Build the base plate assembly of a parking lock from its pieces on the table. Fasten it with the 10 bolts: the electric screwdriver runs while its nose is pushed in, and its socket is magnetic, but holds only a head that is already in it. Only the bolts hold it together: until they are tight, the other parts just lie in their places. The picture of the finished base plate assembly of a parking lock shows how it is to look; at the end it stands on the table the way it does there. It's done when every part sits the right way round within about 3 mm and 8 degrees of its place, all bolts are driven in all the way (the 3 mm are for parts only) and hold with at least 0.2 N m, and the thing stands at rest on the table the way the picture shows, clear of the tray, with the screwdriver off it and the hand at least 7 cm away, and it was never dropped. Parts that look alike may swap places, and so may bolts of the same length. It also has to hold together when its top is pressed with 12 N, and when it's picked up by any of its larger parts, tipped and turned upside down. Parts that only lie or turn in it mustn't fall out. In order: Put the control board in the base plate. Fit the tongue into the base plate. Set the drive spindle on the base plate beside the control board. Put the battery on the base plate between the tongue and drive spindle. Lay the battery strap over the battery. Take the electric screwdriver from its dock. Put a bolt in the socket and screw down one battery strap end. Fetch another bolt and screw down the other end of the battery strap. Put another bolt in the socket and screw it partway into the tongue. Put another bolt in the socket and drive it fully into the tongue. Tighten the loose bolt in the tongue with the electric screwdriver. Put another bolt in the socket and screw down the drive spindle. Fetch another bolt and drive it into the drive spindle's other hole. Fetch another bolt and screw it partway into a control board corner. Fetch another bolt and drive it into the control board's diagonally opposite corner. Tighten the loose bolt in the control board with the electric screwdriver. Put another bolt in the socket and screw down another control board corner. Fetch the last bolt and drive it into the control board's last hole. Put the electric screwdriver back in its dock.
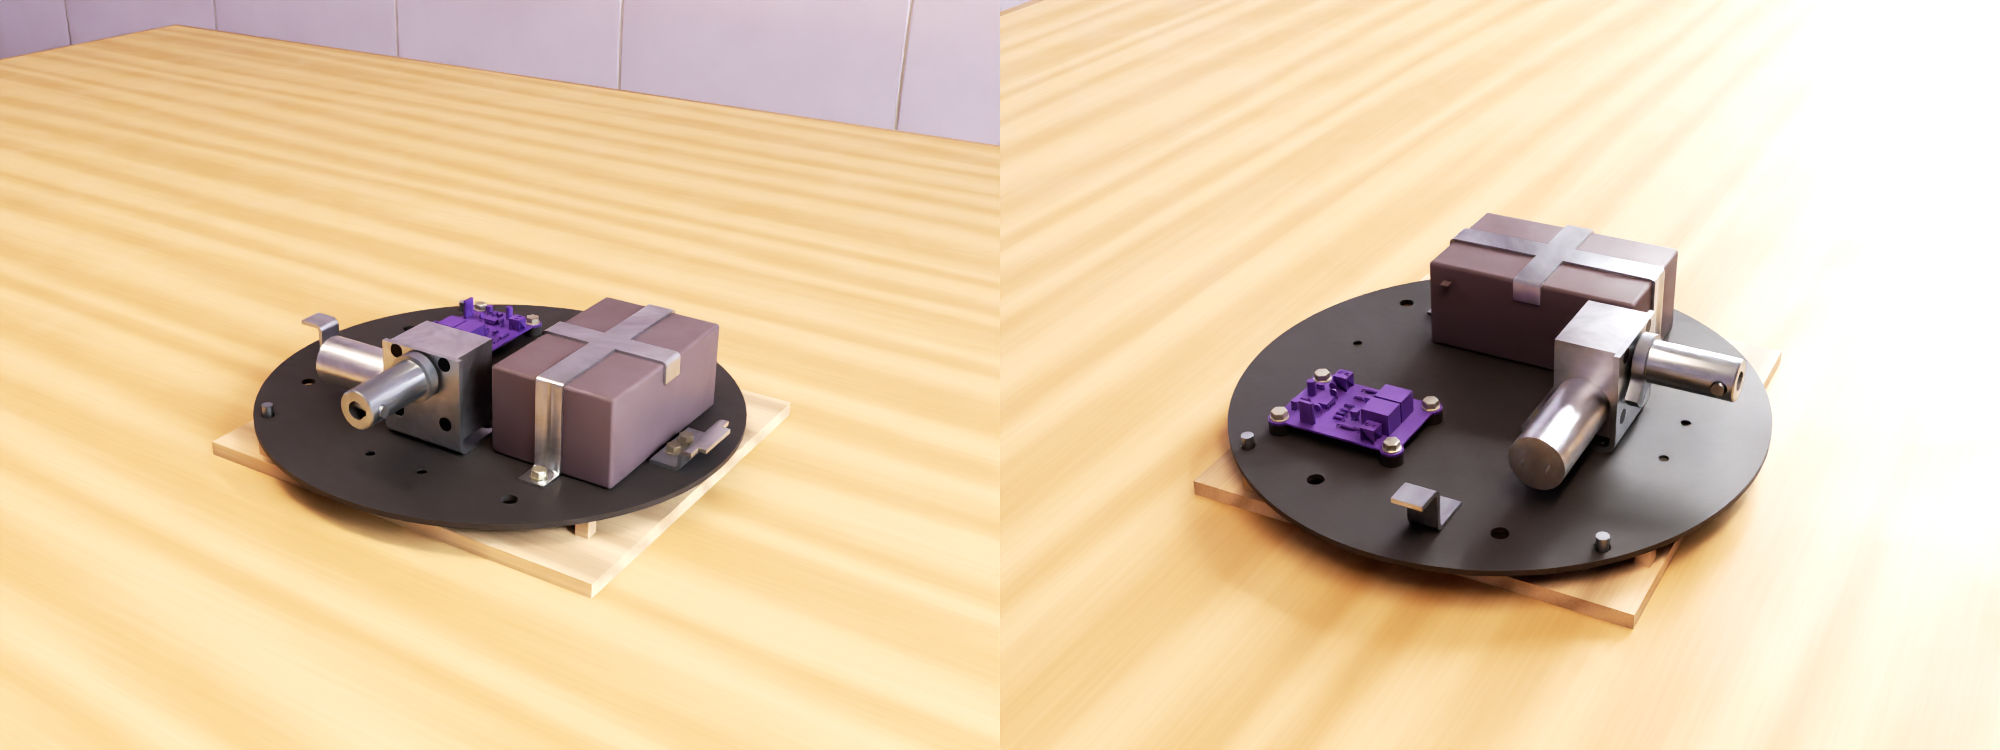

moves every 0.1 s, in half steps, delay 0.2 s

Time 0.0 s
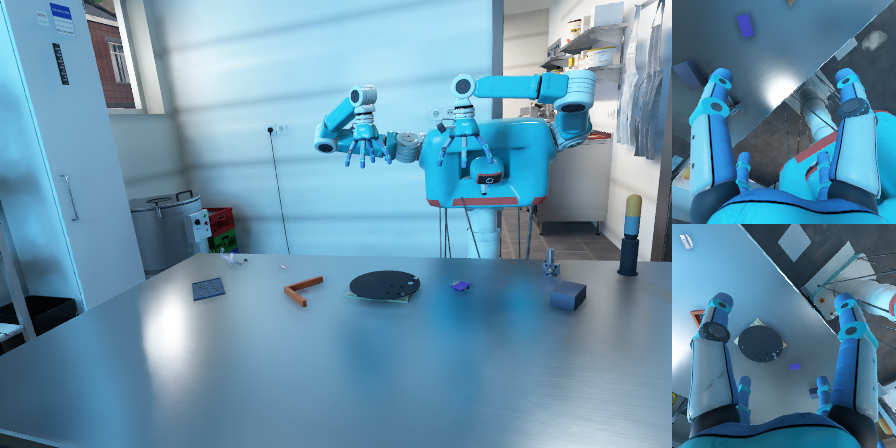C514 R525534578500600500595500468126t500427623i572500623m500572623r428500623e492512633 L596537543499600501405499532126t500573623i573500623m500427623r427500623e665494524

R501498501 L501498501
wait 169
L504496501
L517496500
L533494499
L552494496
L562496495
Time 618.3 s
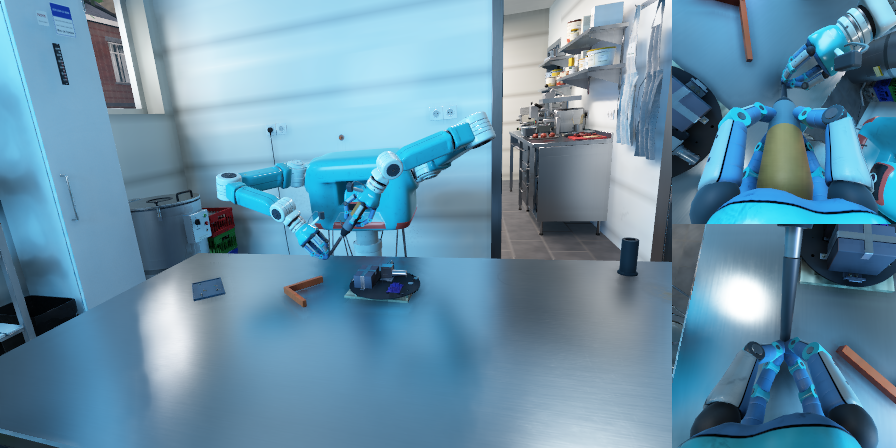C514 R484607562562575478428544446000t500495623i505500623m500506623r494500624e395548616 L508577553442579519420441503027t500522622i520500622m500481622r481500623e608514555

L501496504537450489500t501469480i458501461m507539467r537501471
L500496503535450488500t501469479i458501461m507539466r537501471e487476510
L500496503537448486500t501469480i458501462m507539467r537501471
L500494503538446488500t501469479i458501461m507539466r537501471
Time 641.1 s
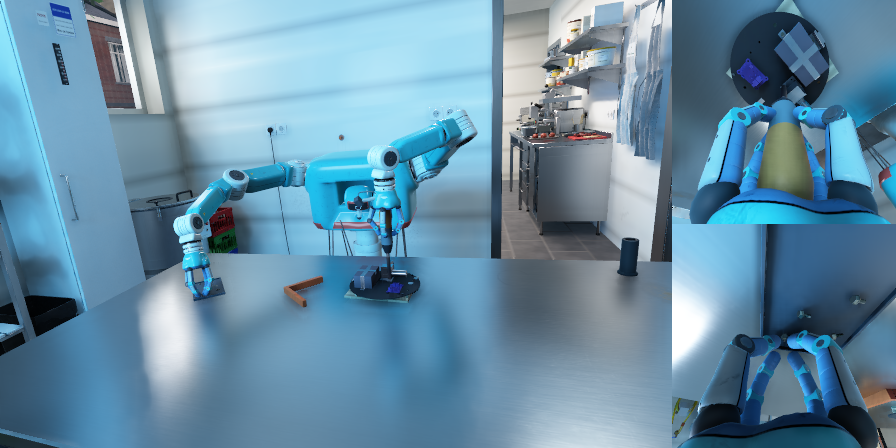C514 R385617528512595470596481479016t500486623i515500623m500515623r485500623e402546610 L531580518499600504406497533027t500522622i520500622m500482622r481500622e593513552

Lt501471482i458498462m506541464r538498468
Lt501471482i458498462m506541464r538498468
Lt501471482i458498462m506540464r538498468
Ri508500504 Lt501471482i458498463m506540464r538498468
Lt501471482i458498463m506541464r538498468
Lt501471482i458498462m506541463r538497468
Lt501471482i458498462m506541464r538497468
Ri508500503 Lt501471482i458498462m506540464r538497468
Lt501471482i458498463m506540464r538497468
Lt501471482i458498463m506541464r538497468
Rt500504500i499500502m500496500r505500500 Lt501471482i458498462m506541463r538497468
R501504504t500505500i495500500m500495500 L499500501t501471482i458498462m506541464r538497468
R500504506i494500500m500495500r506500500 L499504501t501471482i458498462m506540464r538497468
Rt500505500i494500500m500494500r506500500 L499506501t501471482i458498463m506540464r538497468
R499502504t500504500i495500500m500494500r506500500 L501508501t501471482i458498463m506540464r538497468
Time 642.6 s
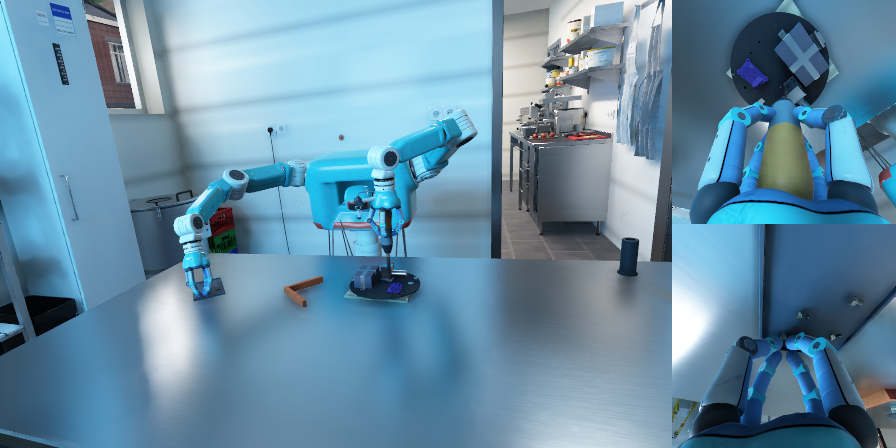C514 R385617528512595470596481479007t500491623i509500623m500511623r490500624e401546610 L531580518498600504406497533027t500522622i520500622m500482622r481500622e593513552

R499502504t500504501i495500500m500494500r506500500 Lt501471482i458498463m506540465r538497468
Rt500505500m500494499r506500499 Lt501471482i458498463m506540465r538497468
R499502504t500505497i492500495m500490494r510500494 Lt501471482i458498463m506540465r538497468
R500502503t500511493i483500490m500481489r519500488 Lt501471482i458498463m506540465r538497468
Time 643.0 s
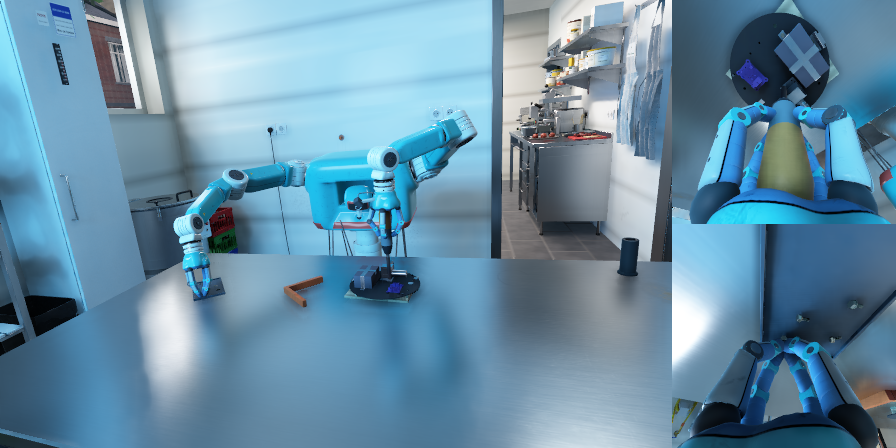C514 R384617528512595470596481479001t500494624i506500624m500508625r492500625e401546610 L531580518498600504406497533027t500522622i520500622m500482622r481500622e593513552

R500498503t500515490i477500485m500475484r525500483 Lt501471482i458498463m506540465r538497468
R501490501 Lt501471482i458498463m506540465r538497468
R500484500 Lt501471482i458498463m506540465r538497468
R500478500m500477484 Lt501471482i458498463m506540465r538497468
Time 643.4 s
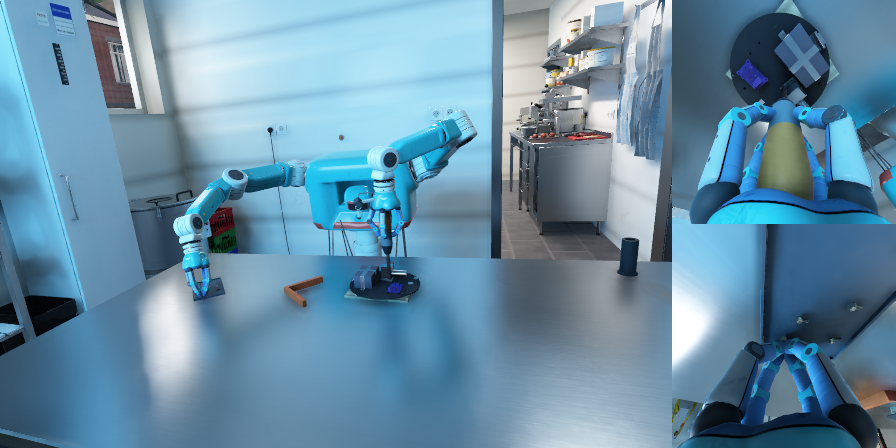C514 R384617529512595470596481479000t500495623i504500624m500507624r494500624e401545611 L531581518498600504406497533027t500522622i520500622m500482622r481500622e593513552

R501474501 Lt501471482i458498463m506540465r538497468
R501474501 Lt501471482i458498462m506540465r538497468
R500484503 Lt501471482i458498462m506540465r538497468
R501494501 Lt501471482i458498463m506540465r538497468
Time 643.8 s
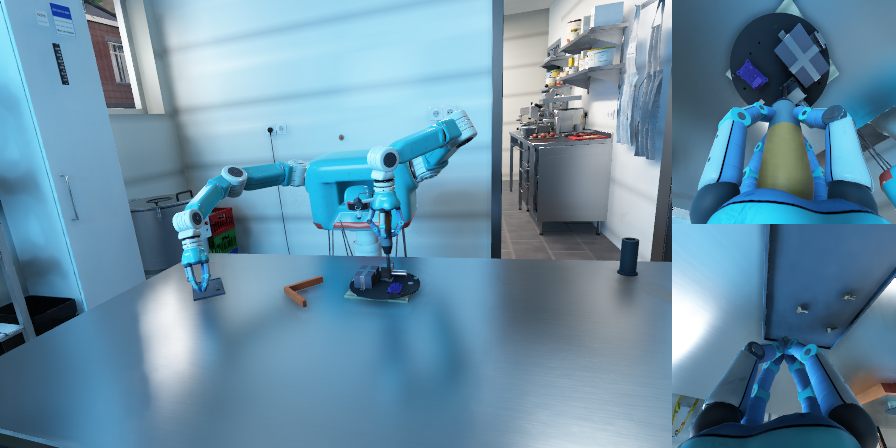C514 R384612529512595470596481479000t500495623i504500624m500507624r494500624e400542611 L531581518498600504406497533027t500522622i520500622m500482622r481500622e593513552

Lt501471482i458498463m506540465r538497468
Lt501471481i458498462m506540465r538497468
Lt501471481i458498462m506540465r538497468
Lt501471481i458498462m506540465r538497468
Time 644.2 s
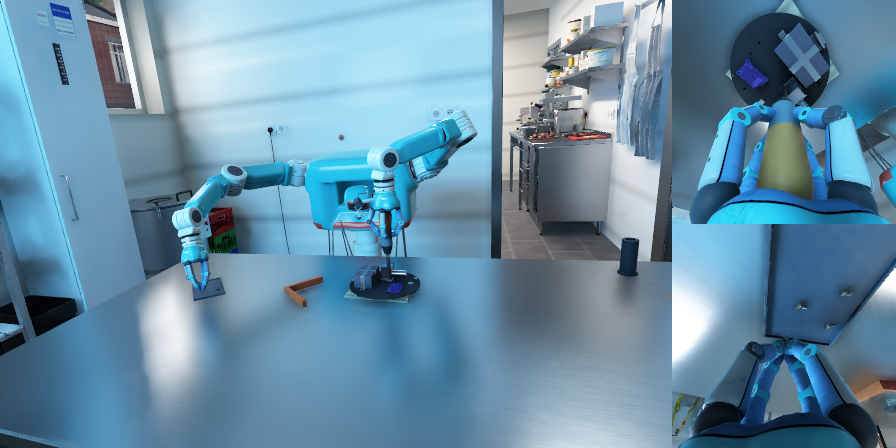C514 R384612529512595470596481479000t500495623i504500624m500507624r494500624e400542611 L531581518498600504406497533027t500522622i520500622m500482622r481500622e593513552

Lt501471482i458498463m506540465r538497468
Lt501471482i458498463m506540465r538497468
Lt501471481i458498462m506540465r538497468
Lt501471481i458498462m506540465r538497468
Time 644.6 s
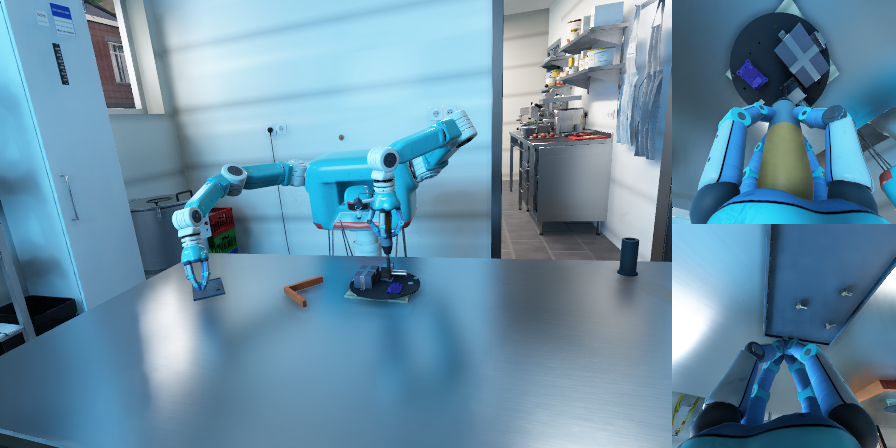C514 R384612529512595470596481479000t500495623i504500624m500507624r494500624e400542611 L531581518498600504406497533027t500522622i520500622m500482622r481500622e593513552

Lt501471481i458498462m506540465r538497468
Lt501471482i458498463m506540466r538497469
Lt501471482i458498463m506540466r538497469
Lt501471481i458498462m506540465r538497468
Lt501471482i458498462m506540465r538497468
Lt501471481i458498462m506540465r538497468
Lt501471482i458498463m506540466r538497469
Lt501471482i458497463m506540466r538497469
Lt501471481i458498462m506540465r538497468
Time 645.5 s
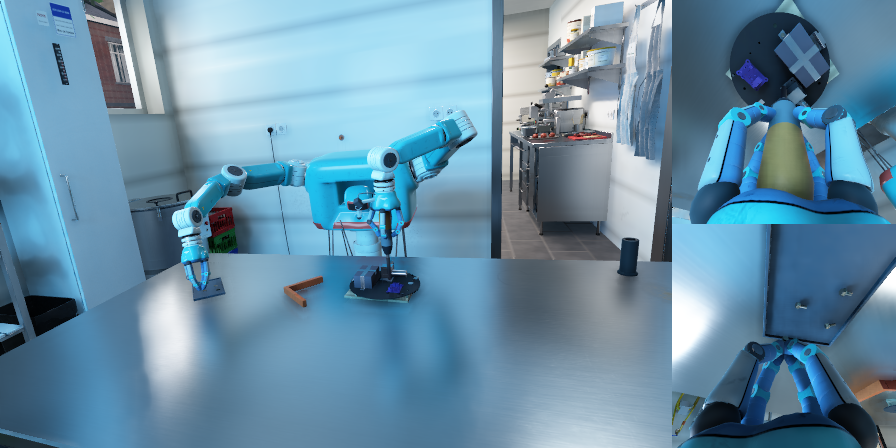C514 R385612529512595470596481479000t500495623i504500624m500507624r494500624e400542611 L531581518498600504406497533027t500522622i520500622m500482622r481500622e593513552

Lt501471482i458498462m506540465r538497468
Lt501471481i458497462m506540465r538497468
Lt501471482i458497463m506540466r538497469
Lt501471482i458497463m506540466r538497469
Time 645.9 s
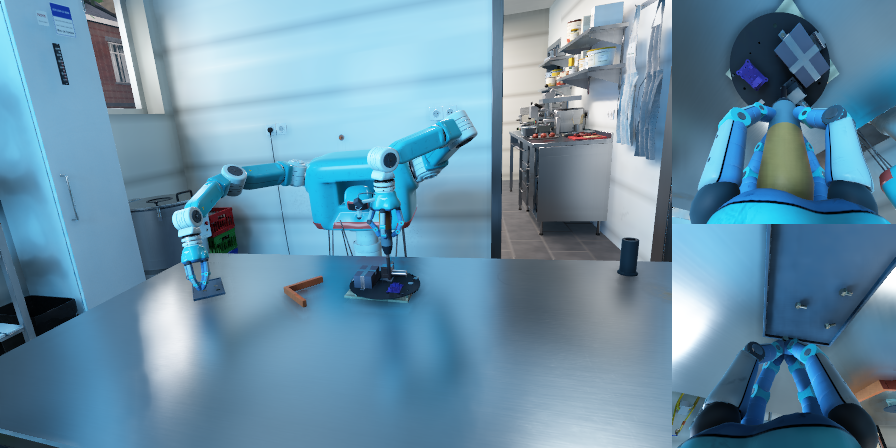C514 R384612529512595470596481479000t500495623i504500624m500507624r494500624e400542611 L531581518498600504406497533027t500522622i520500622m500482622r481500622e593513552

Lt501471481i458497462m506540465r538497468
Lt501471482i458497462m506540465r538497468
Lt501471481i458497462m506540465r538497468
Lt501471482i458497463m506540466r538497469
Lt501471482i458497463m506540466r538497469
Lt501471481i458497462m506540465r538497468
Lt501471481i458497462m506540465r538497468
Lt501471481i458497462m506540465r538497468
Lt501471482i458497463m506540466r538497469
Lt501471482i458497463m506540466r538497469
Lt501471482i458497463m506540466r538497469
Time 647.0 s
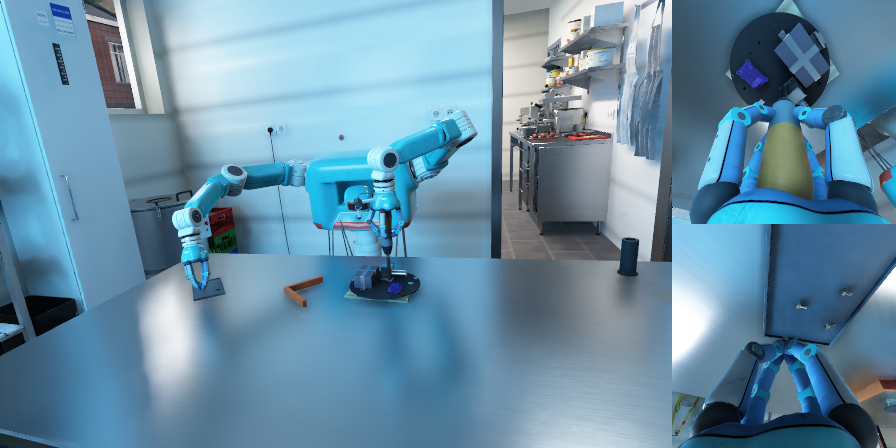C514 R384612529512595470596481479000t500495623i504500624m500507624r494500624e400542611 L531581518498600504406497533027t500522622i520500622m500482622r481500622e593513552

Lt501471482i458497462m506540465r538497468
Lt501471481i458497462m506540465r538497468
Lt501471481i458497462m506540465r538497468
Lt501471482i458497463m506540466r538497469
Lt501471482i458497463m506540466r538497469
Lt501471482i458497463m506540466r538497469
R501496501500498500500 Lt501471481i458497462m506540465r538497468
R513496504497488503500 Lt501471481i458497462m506540465r538497468
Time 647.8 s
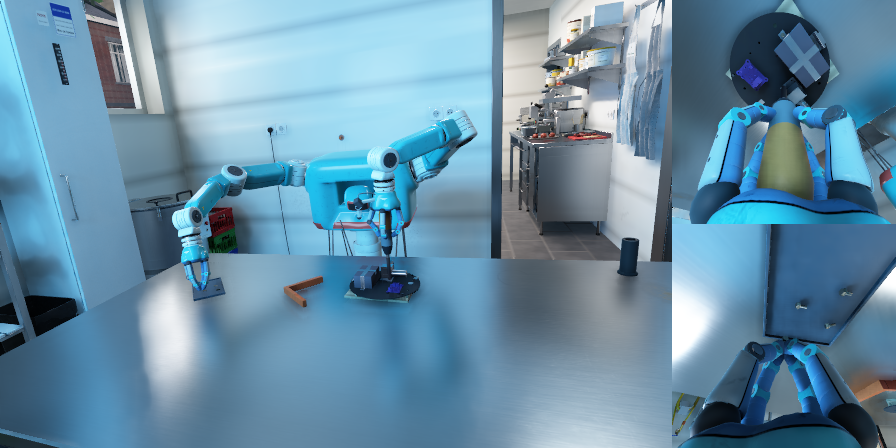C514 R384612529512595470596481479000t500495623i504500624m500507624r494500624e400542611 L531581518498600504406497533027t500522622i520500622m500482622r481500622e593513552

R527496510493472504500 L503504503t501471482i458497463m506540466r538497469
R544494516490454507500e483474522 L503504503t501471482i458497463m506540466r538497469
R559494520486436511500 Lt501471482i458497463m506540466r538497469
R570494523483424514500 Lt501471481i458497462m506540465r538497468
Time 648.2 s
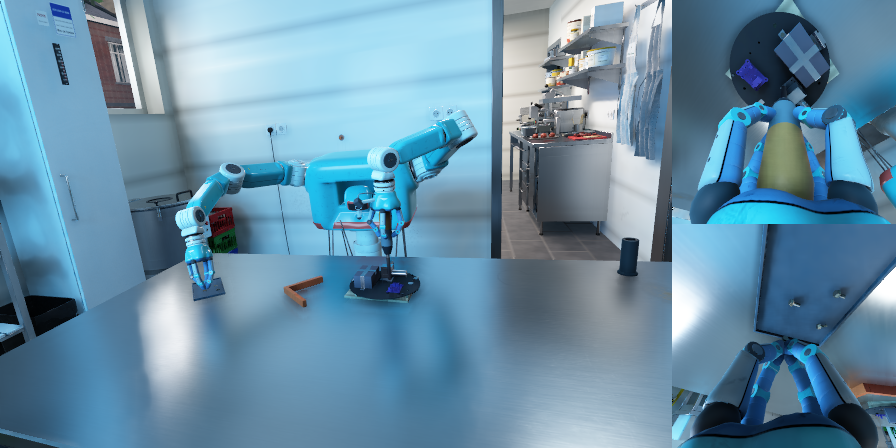C514 R392611531516593468599485507000t500495623i504500624m500507624r494500624e398539615 L531580518499600504406497533027t500522622i520500622m500482622r481500622e593513552

R575500528483418514500 Lt501471481i458497462m506540465r538497468
R575494525481416515500 L501504501t501471482i458497463m506540466r538497468
R575492528479416515500 Lt501471482i458497463m506540466r538497469
R576490526477416514500 Lt501471482i458497463m506540466r538497469
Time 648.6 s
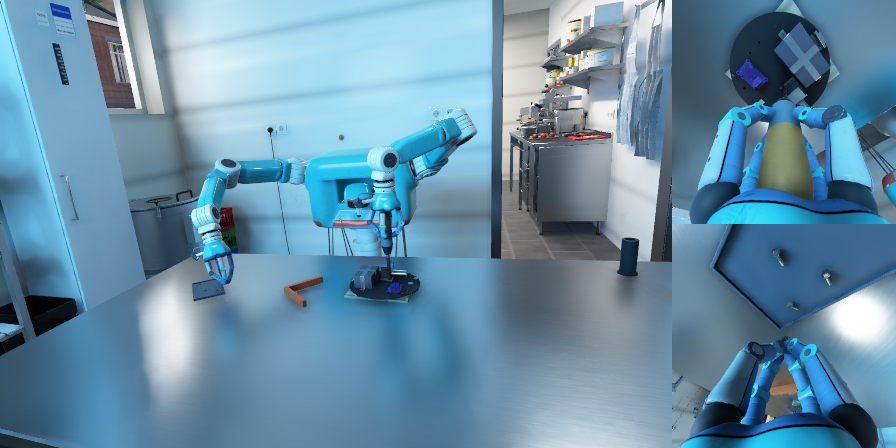C514 R409611536526591469576501565000t500495623i504500624m500507624r494500624e393535620 L531581518498600504406497533027t500522622i520500622m500482622r481500622e593512552

R576492526476416515500 Lt501471481i458497462m506540465r538497468
R578492525473418515500 Lt501471481i458497462m506540465r538497468
R578492525470418515500 Lt501471482i458497463m506540466r538497469
R578494525469420514500 L503504503t501471482i458497463m506540466r538497469
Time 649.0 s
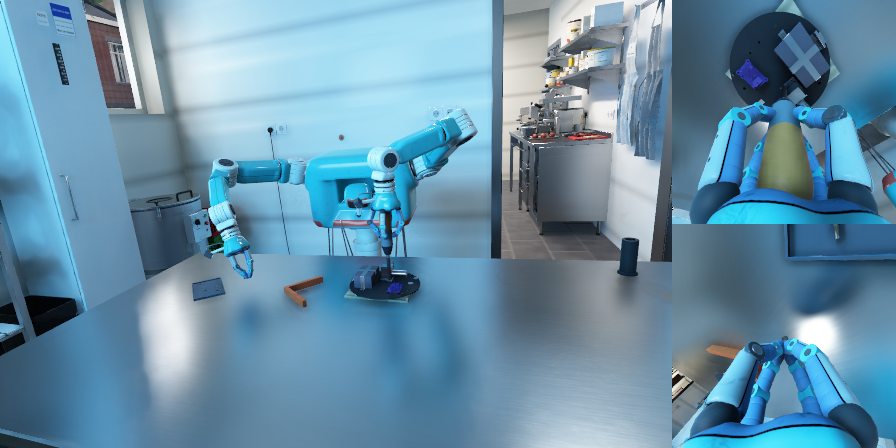C514 R426609542535589470522523595000t500495623i504500624m500507624r494500624e391536624 L531581518498600504406497533027t500522622i520500622m500482622r481500622e593512552

R579496526467420512500e499508501 Lt501471482i458497463m506540466r538497469
R579494526465420512500 L501506501t501471481i458497462m506540465r538497468e499510501
R577494528463422514500e499514499 Lt501471481i458497462m506540465r538497468
R575496528462422512500 Lt501471482i458497463m506540466r538497469
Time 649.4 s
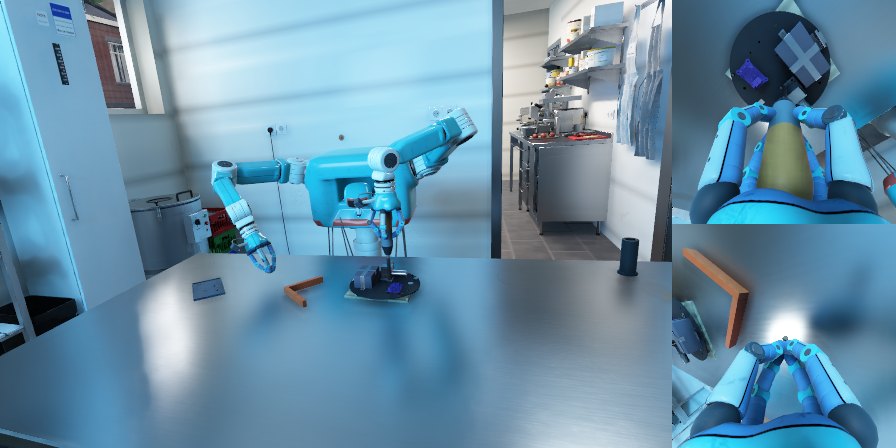C514 R444609548544585472463546581000t500495623i504500624m500507624r494500624e390538624 L531582518498600504406497533027t500522622i520500622m500482622r481500622e593512552

R575486525459422512500 L501502501t501471481i458497463m506540466r538497468
R577492528456424512500 Lt501471482i458497463m506540466r538497469
R578494525456426512500 L501506501t501471482i458497463m506540466r538497469
R579494523455426511500e512516480 Lt501471482i458497463m506540466r538497469
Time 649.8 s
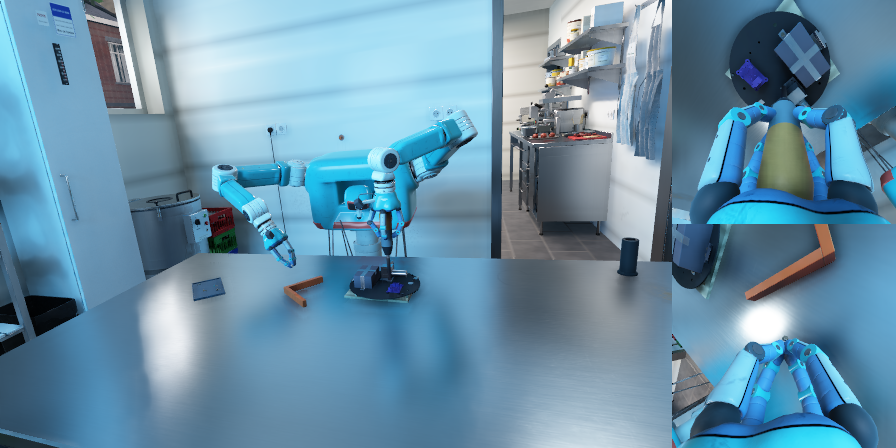C514 R459608553551581473427558536000t500495623i504500624m500507624r494500624e390542623 L531581518498600504406497533027t500522622i520500622m500482622r481500622e593513552

R579492523453428509500 Lt501471482i458497463m506540466r538497469e499502501
R572494525456432509500 Lt501471481i458497462m506540466r538497468
R565492523460440508500 Lt501471482i458497463m506540466r538497469
R549498519472454505500 Lt501471482i458497463m506540466r538497469
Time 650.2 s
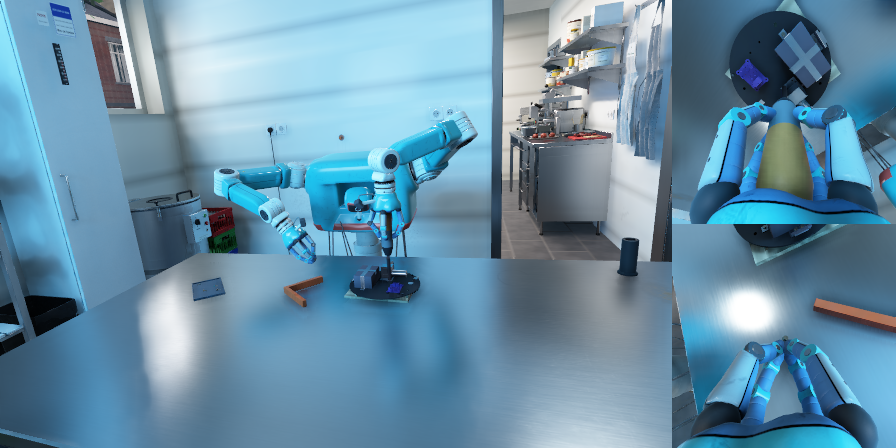C514 R476607558559577475420553473000t500495623i504500624m500507624r494500624e393545619 L531581518498600504406497533027t500522622i520500622m500482622r481500622e593513552

R532494510480470503500 Lt501471481i458497462m506540465r538497468
R517494506490484501500 L501504501500500500500t501471481i457497461m506541464r538497468
R506496503 Lt501471481i458497462m506540464r538497468
Lt501471482i458497464m506539468r538497468
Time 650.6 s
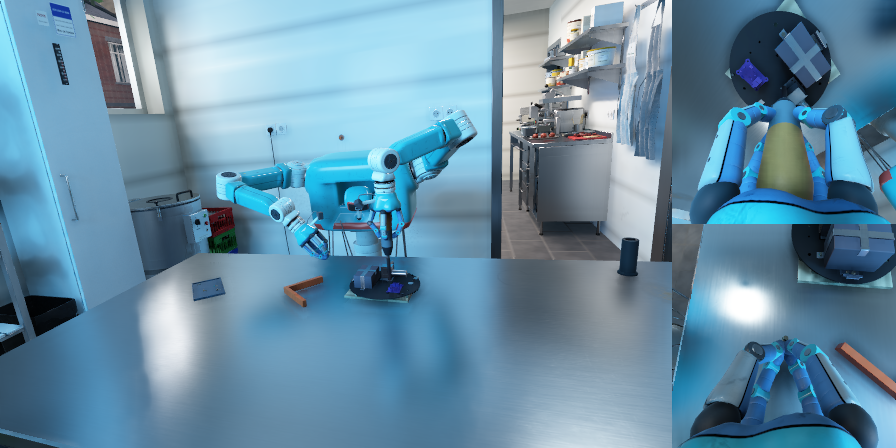C514 R483606562563575479429544445000t500495623i504500624m500507624r494500624e395548616 L531581518498600504405497532027t500522622i520500622m500482622r481500622e593513552

Lt501471482i458497464m506539469r538497469
Lt501471482i458497463m506539468r538497469
L503504503t501471482i458497462m506540466r538496469
Lt501471481i458497462m506540466r538496468
R500498500499500501500 Lt501471482i458497463m506540467r538496469
Lt501471481i458497463m506539467r538496468
R501496501 Lt501471482i458497463m506539467r538496469
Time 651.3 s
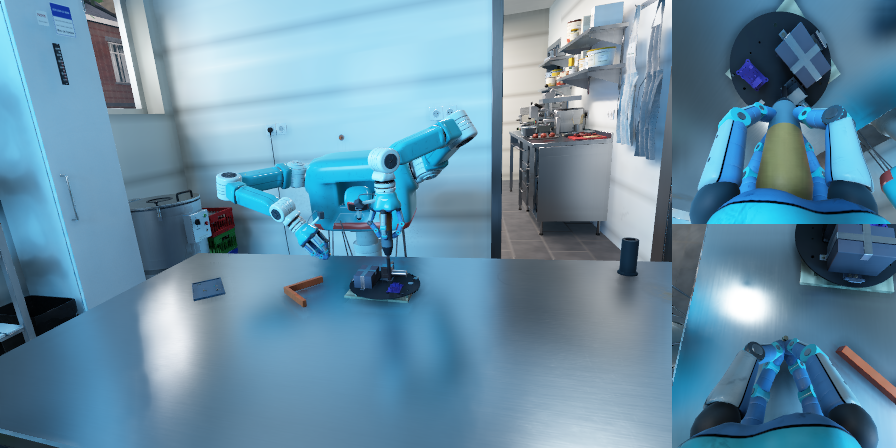C514 R483607561563575478428544446000t500495623i504500624m500507624r494500624e395548616 L531581518498600504405497533027t500522622i520500622m500482622r481500622e593513552

Lt501471482i458497463m506540467r538496469
Lt501471482i458497463m506540467r538496469
Lt501471482i458497463m506540467r538496469
Lt501471482i458497463m506539467r538496469
Lt501471482i458497463m506539467r538496469
Lt501471482i458497463m506540467r538496469
Lt501471482i458497463m506540467r538496469
Lt501471482i458497463m506540467r538496469
Lt501471482i458497463m506539467r538496469
Lt501471482i458497463m506539467r538496469
Lt501472482i458497463m506540467r538496469
Lt501472482i458497463m506540467r538496469
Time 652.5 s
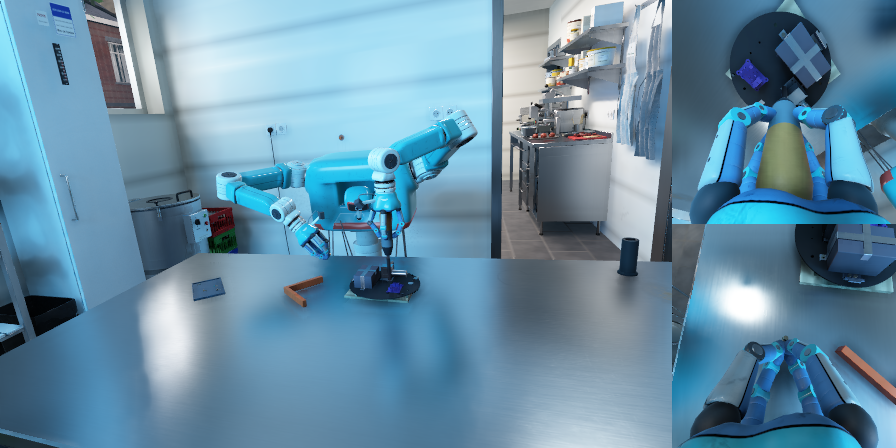C514 R483607562562575478428544446000t500495623i504500624m500507624r494500624e395548616 L531581518498600504405497533027t500522622i520500622m500482622r481500622e593513552

Lt501472482i458497463m506540467r538496469
Lt501472482i458497463m506540467r538496469
Lt501472482i458497463m506540467r538496469
Lt501472482i458497463m506540467r538496469
Lt501472482i458497463m506540467r538496469
Lt501472482i458497463m506540467r538496469
Lt501472482i458497463m506540467r538496469
Lt501472482i458497463m506540467r538496469
Lt501472482i458497463m506540467r538496469
Lt501472482i458497463m506540467r538496469
Lt501472482i458497463m506540467r538496469
Lt501472482i458497463m506540467r538496469
Lt501472482i458497463m506540467r538496469
Lt501472482i458497463m506540467r538496469
Lt501472482i458497463m506540467r538496469
Lt501472482i458497463m506540467r538496469
Lt501472482i458497463m506540467r538496469
Lt501472482i458497463m506540467r538496469
Lt501472482i458497462m506539467r538496469
Lt501472482i458497462m506539467r538496469
Lt501472482i458496463m506540467r538496469
Lt501472482i458496463m506540467r538496469
Lt501472482i458496463m506540467r538496469
Lt501472482i458496462m506540467r538496469
Lt501472482i458496462m506539467r538496469
L501496501t501472482i458496463m506539467r538496469
L501482501t501472482i458496463m506540467r538496469
L501468501t501472482i458496462m506540466r538496469
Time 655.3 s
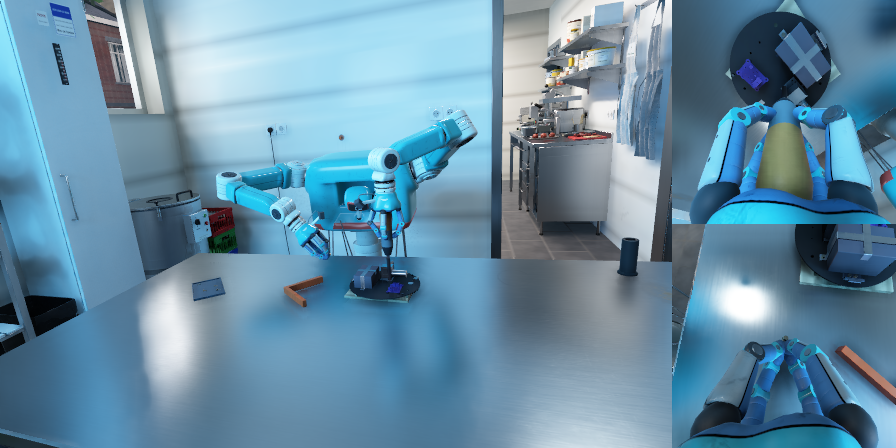C514 R483607561562575478428544446000t500495623i504500624m500507624r494500624e395548616 L531581518498600504405497533027t500522622i520500622m500482622r481500622e593513552

L499452499t501472482i457497460m505541464r538496469
L494444506500500503500t501472482i457497461m505541464r538496469
L490442513501500507500t501472482i457496461m506540465r538496469
L484458532505500520500t501472482i458496462m506540465r538496469
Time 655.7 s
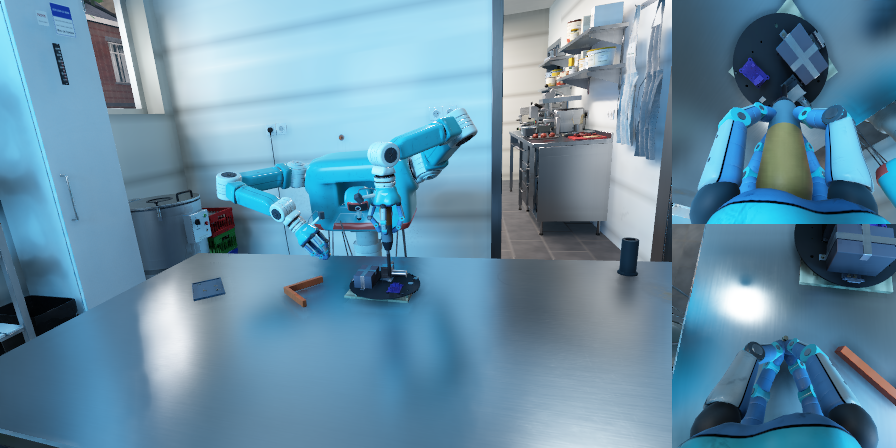C514 R483606561562575478428544446000t500495623i504500624m500507624r494500624e395547616 L531575518498600504406497533027t500522622i520500622m500482622r481500622e593510554

L474484559510498533500t501472482i457496461m506540465r538496469
L468502576511498540500t501472482i457496461m505541464r538496469
L465502579511498543500t501472482i457496461m505541464r538496469e559510509
L467502580512498544500t501472482i457496461m505541464r538496469
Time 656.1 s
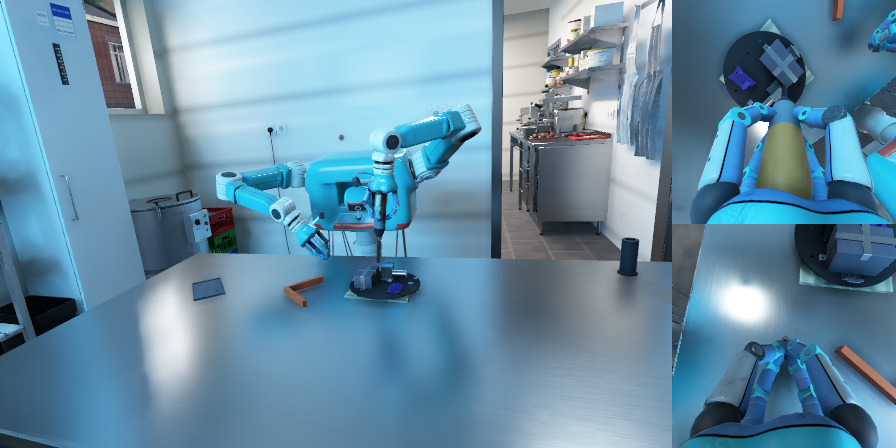C514 R483606561562575478428544446000t500495623i504500624m500507624r494500624e395547616 L525569529476597510408475531027t500522622i520500622m500482622r481500622e602510555

L469504583512498544500t501472482i457496461m505540465r538496469
L472508575511500540500t501472482i457496461m505540465r538496469
L474508562508500531500t501472482i457496461m505541464r538496469
L477510542505500520500t501472482i457496461m505541464r538496469
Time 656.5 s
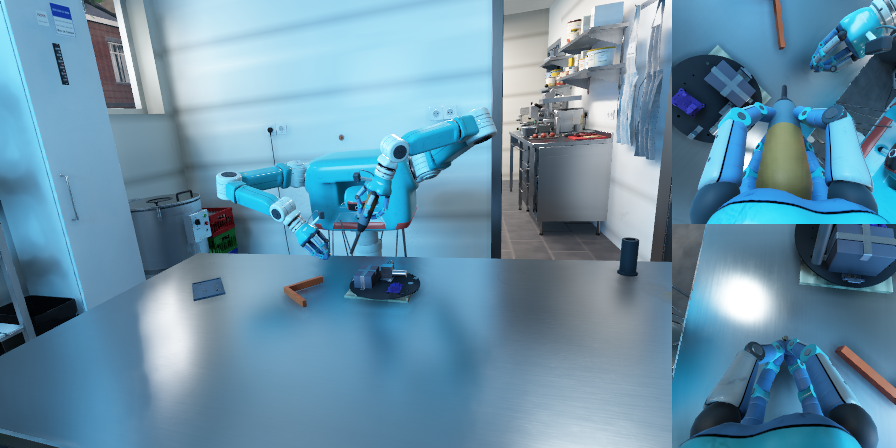C514 R483607561562575478428544446000t500495623i504500624m500507624r494500624e395547616 L517571546448584517421445527027t500522622i520500622m500482622r481500622e614515557

L483512522504500510500t501472482i457496461m505541465r538496469
L489510511t501472482i457496461m506540465r538496469
Lt501472482i457496461m505540465r538496469
Lt501472482i457496461m505541465r538496469
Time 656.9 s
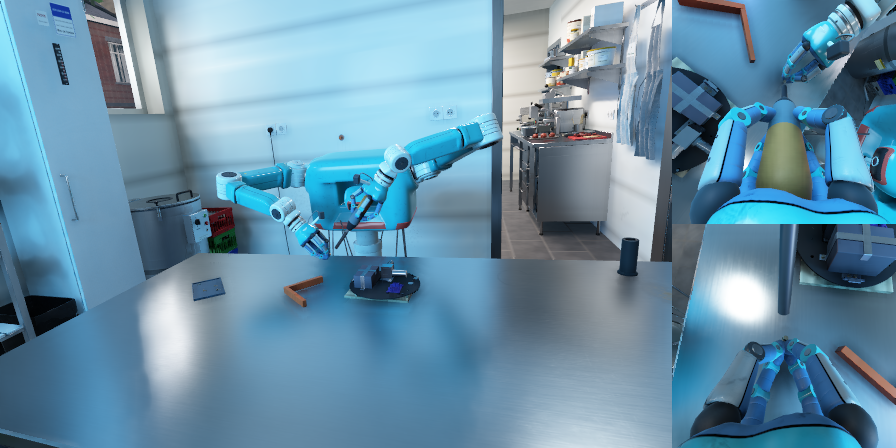C514 R483607561562575478428544446000t500495623i504500624m500507624r494500624e395547616 L513574552440578519426437525027t500522622i520500622m500482622r481500622e614517556

L501496501t501472482i457496461m505541465r538496469
Lt501472482i457496461m505541465r538496469
Lt501472482i457496461m505540465r538495469
Lt501472482i457496461m505540465r538495469
Lt501472482i457496461m505541465r538495469
